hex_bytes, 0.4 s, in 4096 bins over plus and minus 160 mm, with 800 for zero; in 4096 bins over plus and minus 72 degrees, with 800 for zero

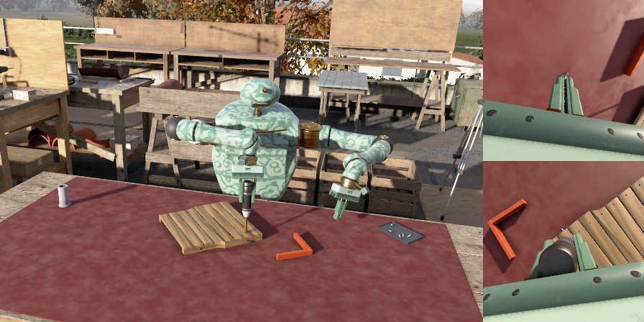R 40 663 1479, 1 92 -38, -100 0 -2, 32. L 396 772 1589, -26 95 -20, -89 -31 -33, 2. Base. Camera 826, 1 33 94, 100 -3 0

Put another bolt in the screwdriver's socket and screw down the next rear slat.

7E97FE803800800800FFF699C3B93F721867A2FFFF800800800
